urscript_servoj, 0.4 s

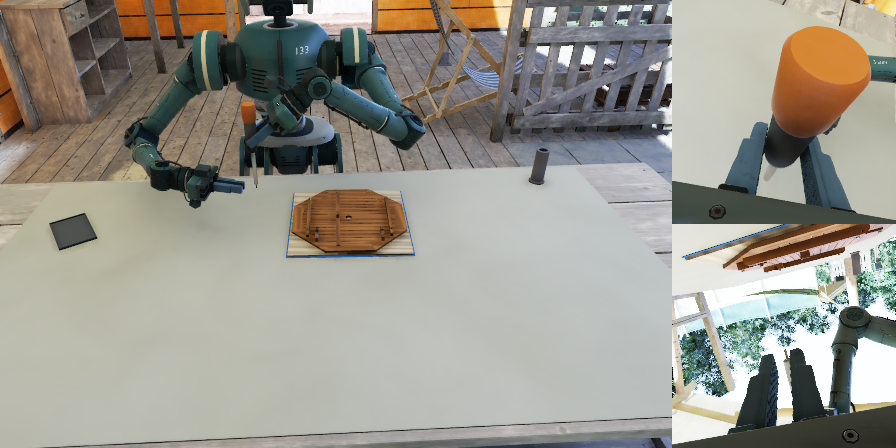R joints 11 46 -24 106 -54 52 -80, 420 -115 129, 18 98 -9, -98 18 0, 12. L joints 63 23 -50 111 -101 71 -5, 429 -66 268, 13 -79 -60, -99 -17 0, 29. Torso joints 333. Base. Camera 1610 95 793, -83 3 -55, 5 100 -1
servoj([0.1972, 0.8088, -0.4180, 1.8556, -0.9339, 0.9082, -1.3885]) # right
rq_move(227) # right
servoj([1.0996, 0.3964, -0.8664, 1.9398, -1.7678, 1.2459, -0.0900]) # left
rq_move(188) # left
set_torso([0.333])
set_base([0.000, 0.000, 0.0000])

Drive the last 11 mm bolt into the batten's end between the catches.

servoj([0.3026, 1.1317, -0.4516, 1.9310, -1.0875, 0.9962, -1.1445]) # right
servoj([1.0776, 0.4434, -0.8421, 1.9252, -1.7264, 1.2425, -0.1574]) # left
rq_move(255) # left
set_base([0.000, 0.000, 0.0001])
